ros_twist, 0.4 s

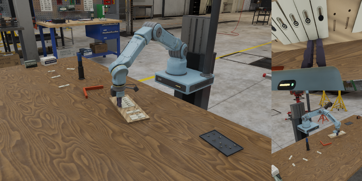R 694 152 25, 0 0 -100, 26 97 0, 8. Base. Camera 1269 994 551, -58 -71 -40, -78 63 0

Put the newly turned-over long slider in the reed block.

twist: {linear: {x: 0.006, y: -0.001, z: 0.000}, angular: {x: 0.00, y: 0.00, z: 0.00}}
gripper: {position: 0.009}
cmd_vel: {linear: {x: 0.000, y: 0.000}, angular: {z: 0.000}}
